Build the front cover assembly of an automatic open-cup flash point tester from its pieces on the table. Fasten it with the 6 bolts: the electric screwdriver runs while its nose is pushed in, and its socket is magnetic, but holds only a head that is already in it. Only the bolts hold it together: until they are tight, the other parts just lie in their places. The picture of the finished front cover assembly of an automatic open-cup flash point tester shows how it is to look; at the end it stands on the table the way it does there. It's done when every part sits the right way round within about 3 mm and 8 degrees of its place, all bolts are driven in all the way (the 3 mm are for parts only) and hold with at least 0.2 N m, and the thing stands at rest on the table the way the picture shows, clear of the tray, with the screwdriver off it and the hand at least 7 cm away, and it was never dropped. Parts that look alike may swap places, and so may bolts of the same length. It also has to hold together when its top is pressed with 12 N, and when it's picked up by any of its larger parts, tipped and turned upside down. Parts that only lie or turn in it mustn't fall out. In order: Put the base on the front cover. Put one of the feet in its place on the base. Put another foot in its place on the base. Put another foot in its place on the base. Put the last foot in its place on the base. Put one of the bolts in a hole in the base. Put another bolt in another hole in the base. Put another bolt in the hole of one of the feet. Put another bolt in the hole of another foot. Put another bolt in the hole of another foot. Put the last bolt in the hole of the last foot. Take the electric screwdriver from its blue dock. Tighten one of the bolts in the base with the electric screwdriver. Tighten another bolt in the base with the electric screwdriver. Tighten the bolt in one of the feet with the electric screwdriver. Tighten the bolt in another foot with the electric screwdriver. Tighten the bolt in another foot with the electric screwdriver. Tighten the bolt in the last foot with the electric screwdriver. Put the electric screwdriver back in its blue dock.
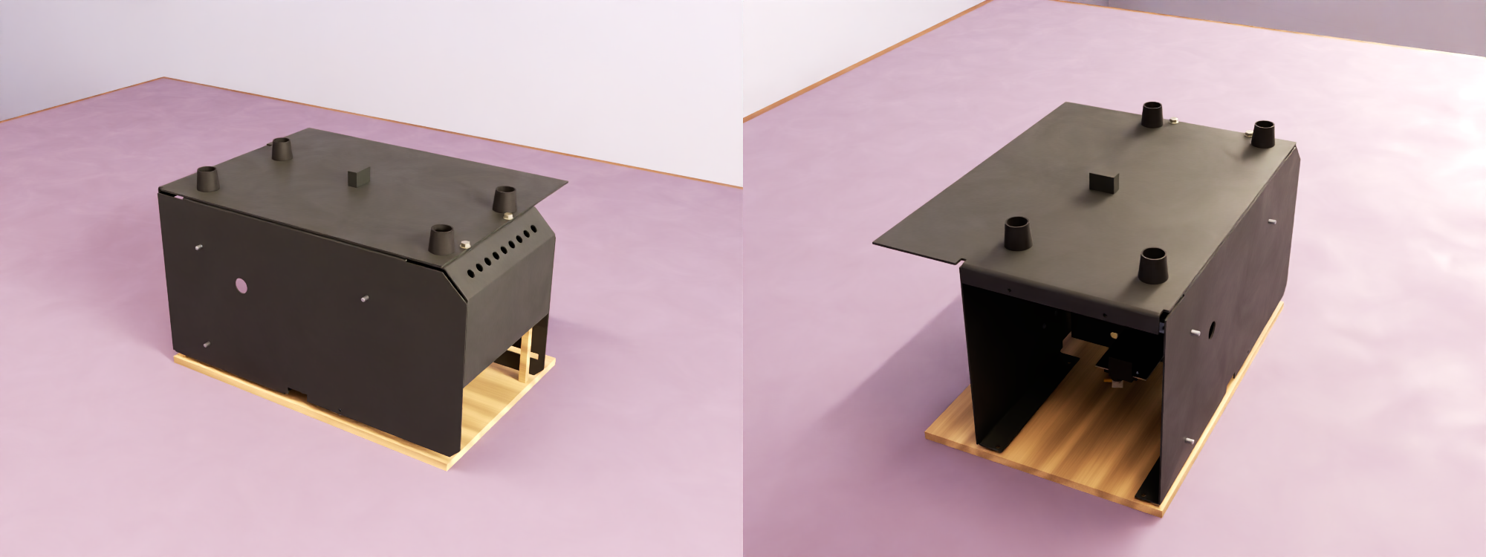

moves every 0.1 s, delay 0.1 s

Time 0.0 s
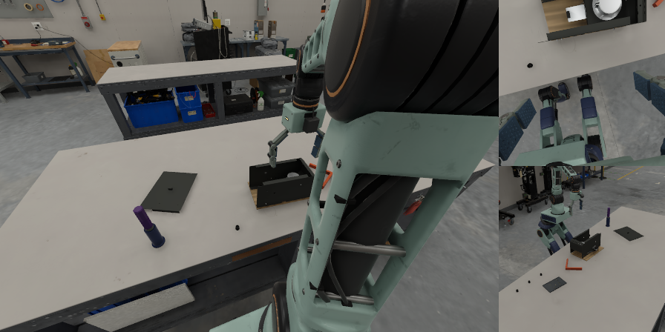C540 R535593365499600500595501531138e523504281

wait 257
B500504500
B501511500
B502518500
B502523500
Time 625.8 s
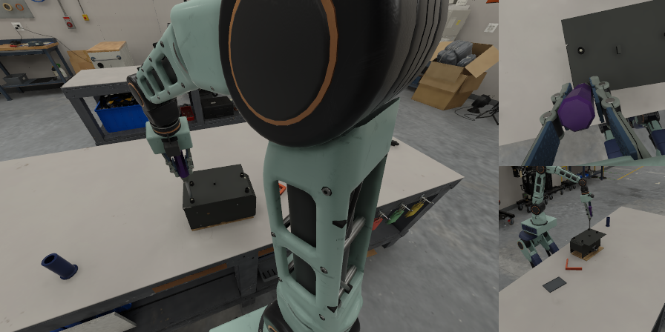C540 R447598361491596525595501531027e509505281

R502501496
R501502496
R500502497
R500502499
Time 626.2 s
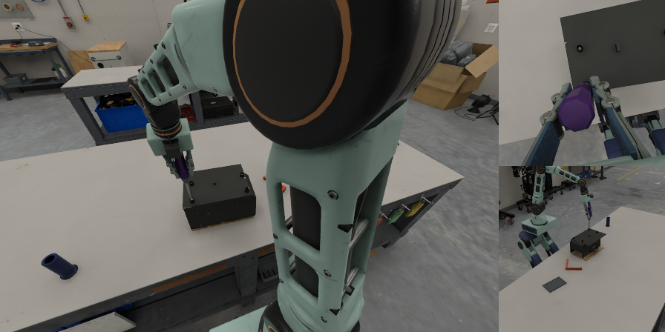C540 R448599360491596525595501531027e509505280

R500502500
R501503500
R500502500
R500502500
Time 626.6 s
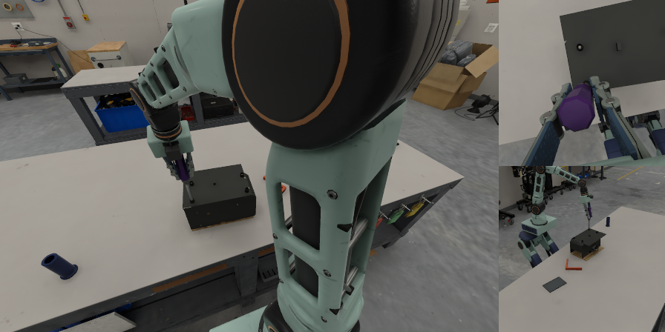C540 R448600360491596525595501531027e509505280

R500499500
R500499500
hold
hold
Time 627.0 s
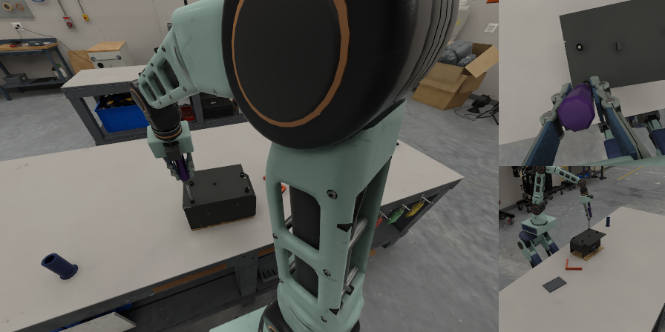C540 R448600360491596525595501531027e509505280

hold
hold
hold
hold
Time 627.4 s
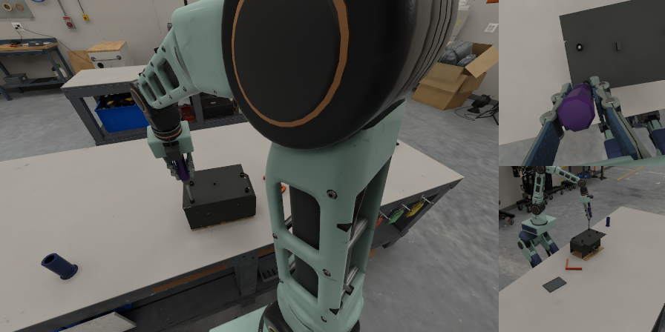C540 R448600360491596525595501531027e509505280

R500500500
R500501500
R499501500
hold
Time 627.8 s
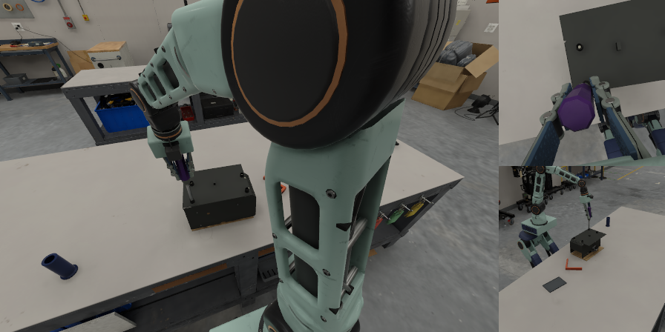C540 R448600360491596525595500531027e509505280

R499501501
hold
hold
R499501501
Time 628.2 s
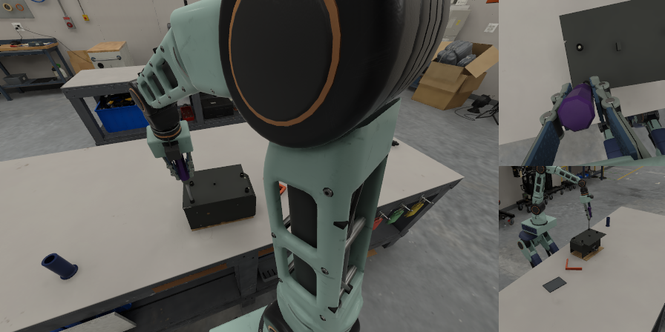C540 R448600360492596525595500531027e509505281

hold
hold
R500502501
hold
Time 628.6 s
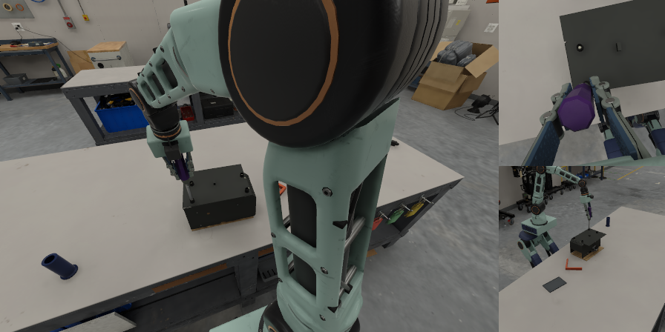C540 R447600360492596525595500531027e508505281

hold
hold
R500503500
R500504500
hold
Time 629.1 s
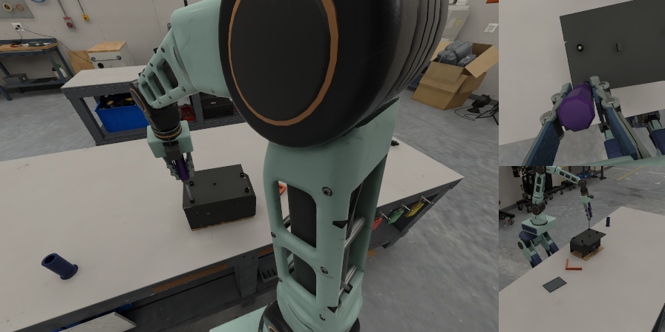C540 R447600360491596525595501531027e508505281

R500504501
hold
R500504501501500501500
R500504500
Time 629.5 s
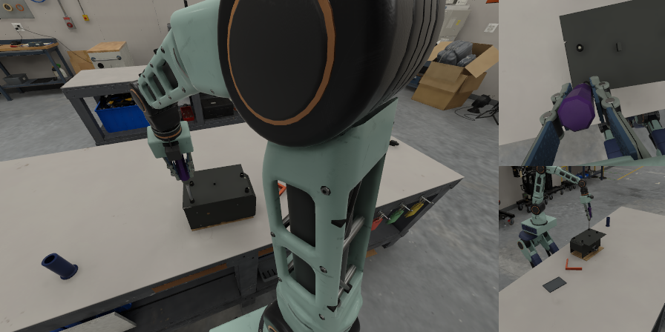C540 R447600360491596525595501531027e508505281

hold
R499503501
R499504501
hold
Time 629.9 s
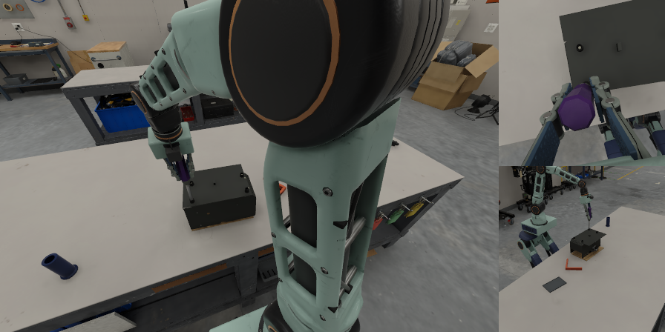C540 R447601360491596525595501531027e509505281

hold
R499504500
hold
hold
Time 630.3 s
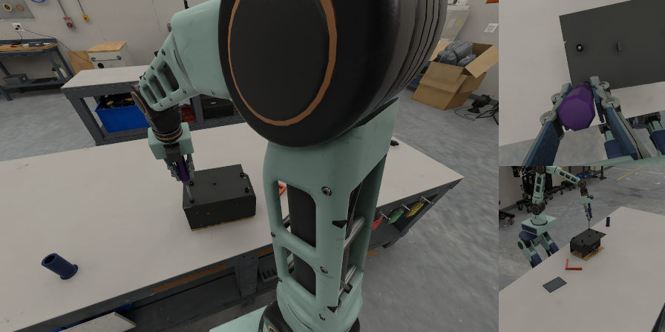C540 R447601360491596526595500531027e508505281

hold
hold
hold
hold
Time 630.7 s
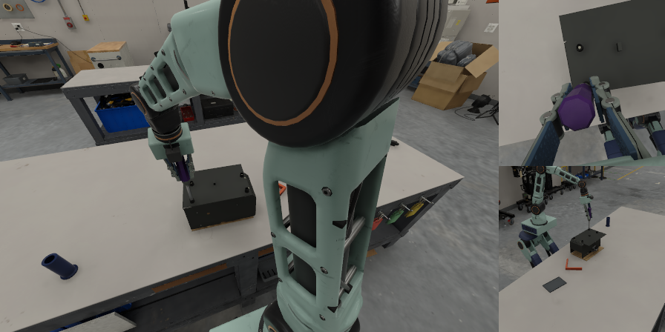C540 R447601360491596526595500531027e508505281

hold
hold
hold
R499504501
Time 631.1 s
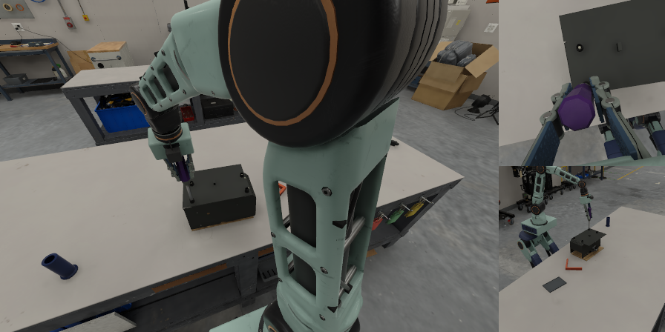C540 R447601360491596526595500531027e508505281

hold
hold
R499504500
hold
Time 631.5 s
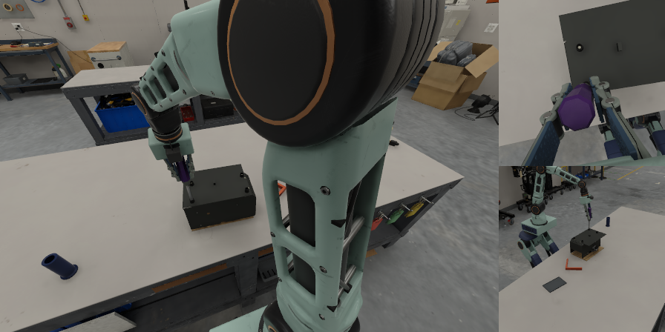C540 R447602360491596526595500531027e508505281

hold
hold
R499504501
hold
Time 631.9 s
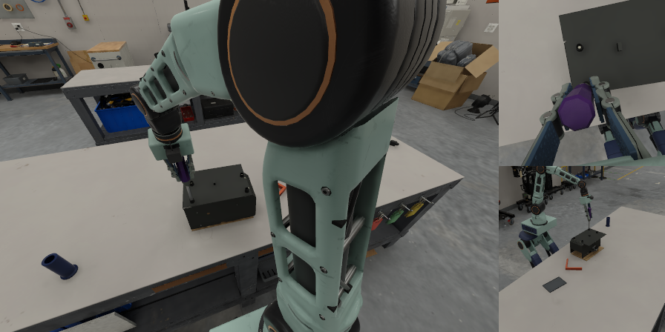C540 R447602360491596526595500531027e508505281

hold
R499504500
hold
R499504500
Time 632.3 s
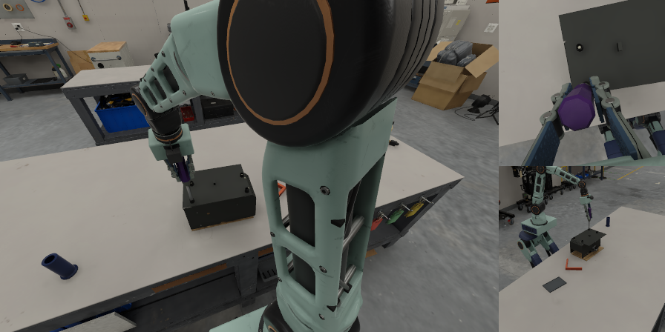C540 R447602360491596526595500531027e508505281

hold
R499505501
hold
hold
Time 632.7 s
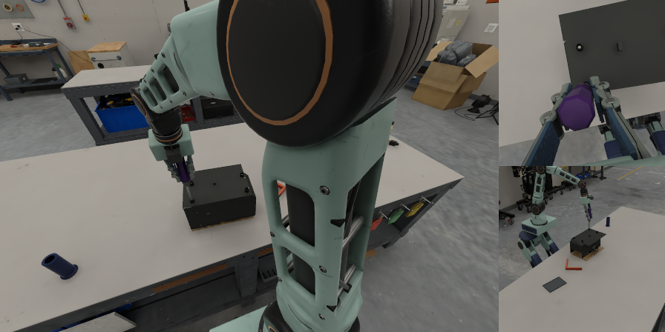C540 R447602360491596526595500531027e508505281

hold
hold
hold
hold
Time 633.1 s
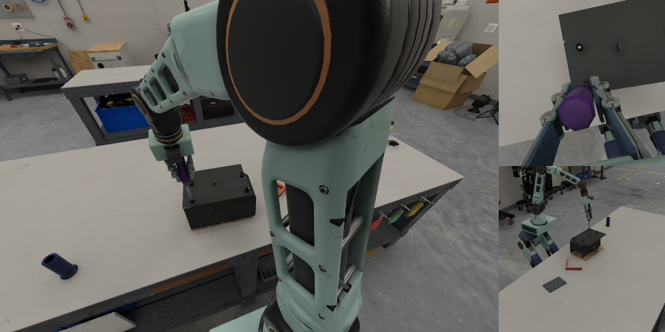C540 R447602360491596525595500531027e508505281

hold
R500505500
hold
R499504500
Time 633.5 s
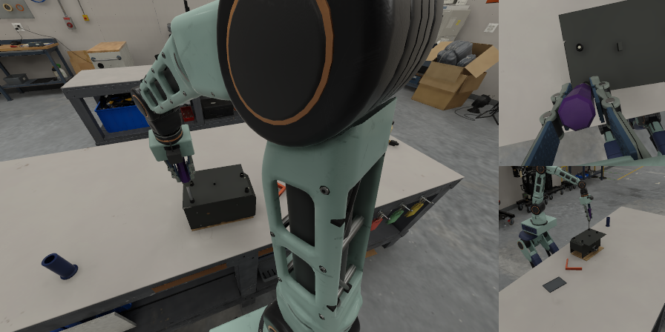C540 R448603360491596526595500531028e508505281

hold
R499505501
hold
hold
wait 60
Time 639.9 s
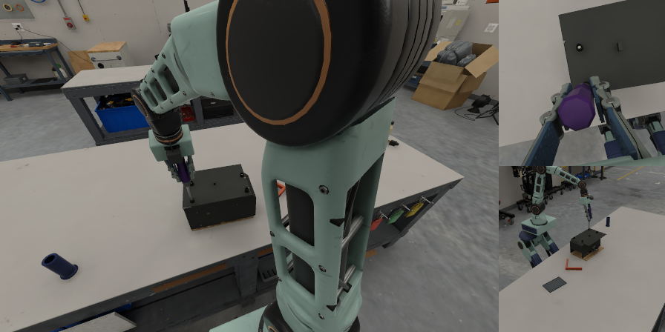C540 R447603360491596526595500531028e508505281

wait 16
R499503500
R499497500
R500490501
R500482500
R500472500
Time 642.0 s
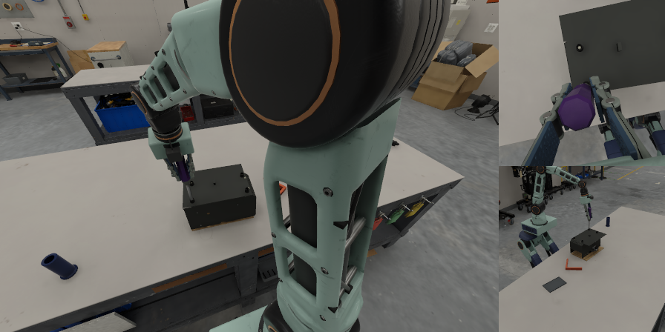C540 R448600360491596525595501531028e509505280

R500477499
R500485500
R500493500
hold
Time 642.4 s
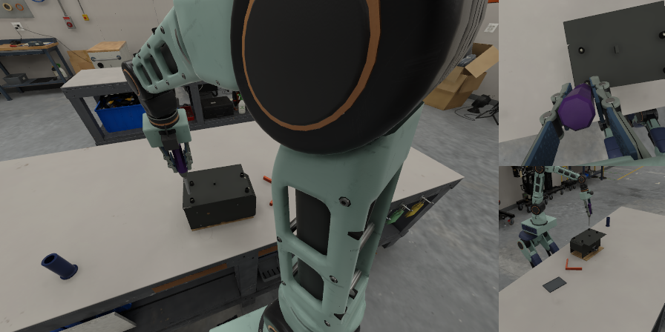C540 R448592360490596526595501531028e511504278

hold
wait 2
B500502500
B500507500
B500515500
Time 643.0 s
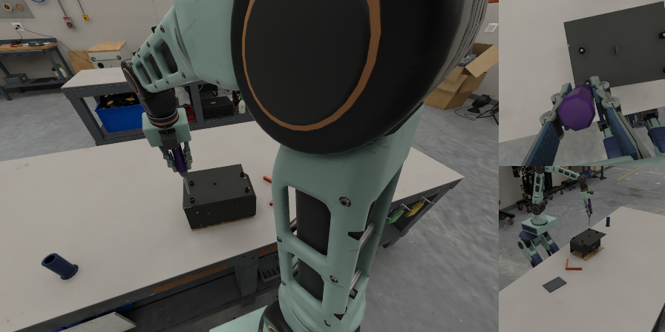C540 R447592360490596526595501531028e511504278

B500523500
B500525500
B500522500
B500515500
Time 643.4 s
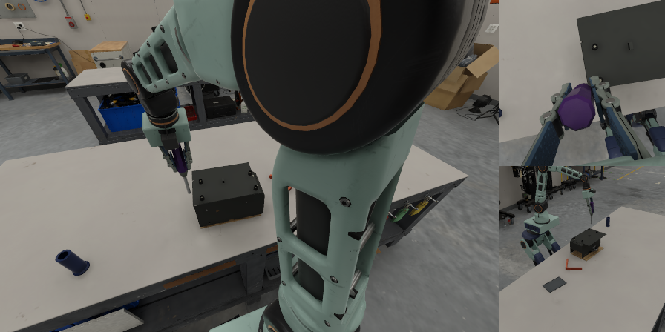C540 R448592360491596526595501531028e511504278

hold
hold
hold
hold
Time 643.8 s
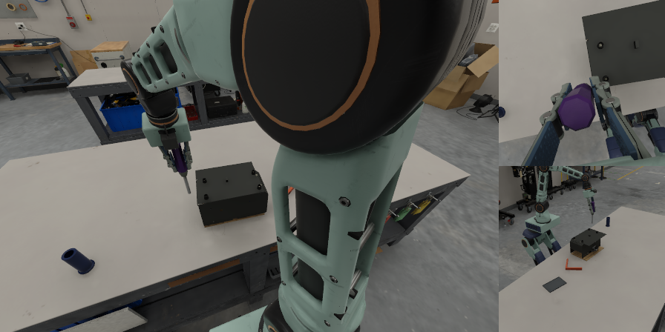C540 R447592360490596526595501531028e510504278

hold
hold
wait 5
R500495500
R500489501
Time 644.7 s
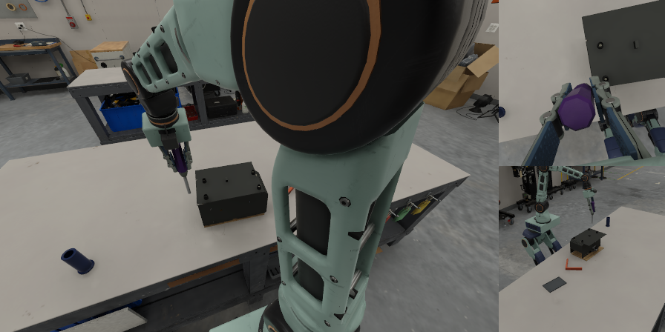C540 R448591360491596526595501531028e511504278

R496481499
R487475495
R474481488
R461497481
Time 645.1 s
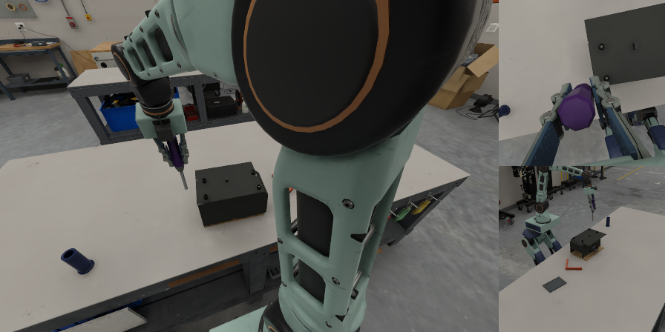C540 R445584359490596526595501531028e510504278

R454509478
R451513478
R452514479
R453515478
